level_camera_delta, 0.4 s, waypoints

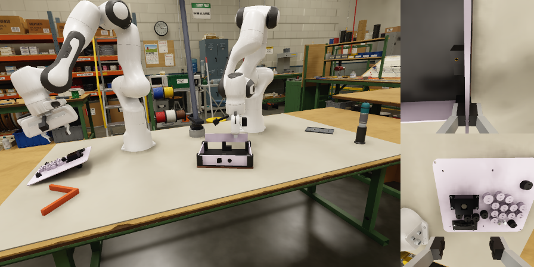R -615 248 903, 25 96 9, -91 27 -32, 56. L 154 323 1028, 1 100 5, 15 -5 99, 3. Camera 1172, -2 29 96, 100 5 0

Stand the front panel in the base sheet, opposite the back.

R500500500 L500502502495500501497
